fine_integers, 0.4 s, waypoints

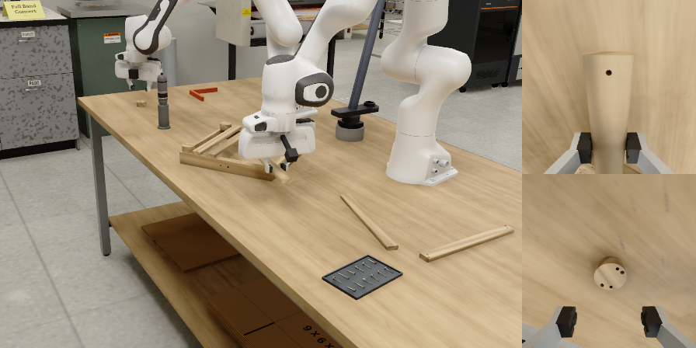R 516 -707 78, 0 0 -100, -63 77 0, 58. L 524 332 103, 0 0 -100, 98 -19 0, 28. Camera 1286 1488 658, -49 -79 -38, -86 52 3
51565,-70671,7773,10547,-29564,-34,5801,52360,33157,10271,-24256,-19935,-59,2800

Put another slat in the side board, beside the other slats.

51565,-70671,7778,10549,-29560,-29,5801,50027,16706,11132,-27982,-14289,-86,0
